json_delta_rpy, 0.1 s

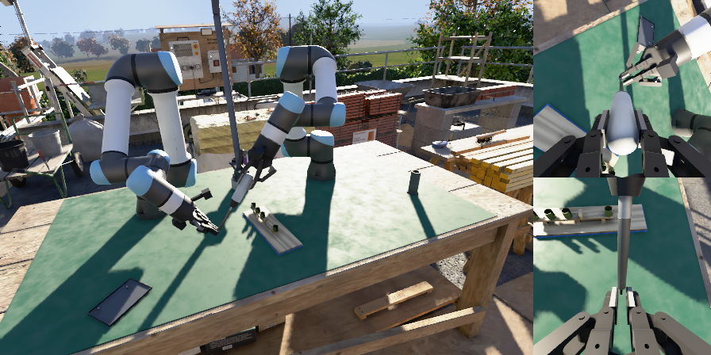R 490 -230 122, 1 63 -78, 100 3 3, 10. L 488 -99 268, 1 -58 -81, -57 -67 48, 31. Camera 1313 -317 676, -85 29 -43, 35 94 -5

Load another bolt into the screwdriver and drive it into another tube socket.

{"right": {"position": {"x": 0.0, "y": -0.3, "z": 0.0}, "grip": 0.20}, "left": {"grip": 0.26}}
